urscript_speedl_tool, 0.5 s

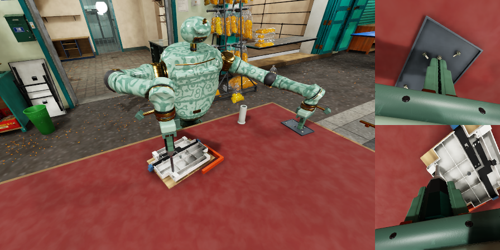R -86 408 487, 0 100 0, -25 0 97, 33. L 627 583 812, -1 100 0, -80 0 -60, 2. Base. Camera 598, -3 55 83, 100 5 0

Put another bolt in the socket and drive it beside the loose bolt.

speedl(in_tool([-0.001, -0.003, 0.003, 0.00, 0.00, 0.00]), a=5) # right
rq_move(255) # right
speedl(in_tool([0.000, 0.000, 0.000, 0.00, 0.00, 0.00]), a=5) # left
rq_move(254) # left
set_base([0.000, 0.000, 0.000])
